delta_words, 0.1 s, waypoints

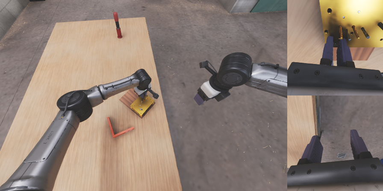R 261 425 217, 0 100 0, 90 0 43, 60. L -7 651 356, -1 100 0, -78 -1 -63, 12. Base. Head 2 62. Camera 707, 0 88 47, 100 0 0

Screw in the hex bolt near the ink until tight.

R down 1 tipaway 0 L near 1 ccw 27 B500500500 E499500
